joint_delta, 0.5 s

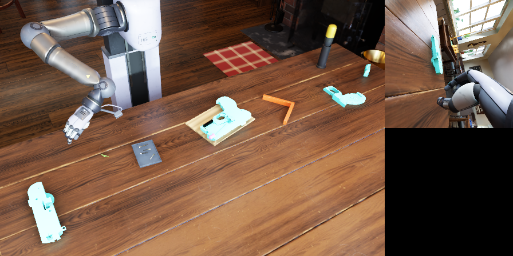R joints 128 72 32 115 -141 -94 93, 435 -430 93, -16 -46 -87, 61 -74 28, 10, tips 13 23 105, 13 56 105, 6 37 62, -9 34 55. Torso joints 688. Base. Camera 1343 -511 884, -64 38 -67, 51 86 1

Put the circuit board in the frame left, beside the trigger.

R587754523592419610447499i500500500m500500500r500500500 B500500500
